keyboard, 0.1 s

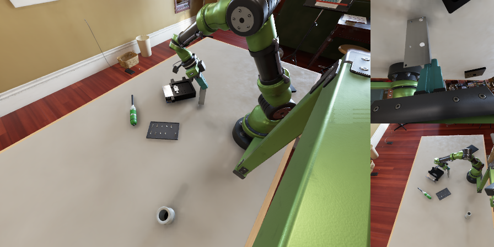R 94 408 526, 55 83 -10, 17 0 99, 0. Camera 537, 0 81 59, 100 0 0

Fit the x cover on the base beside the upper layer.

> r9 w1 x1
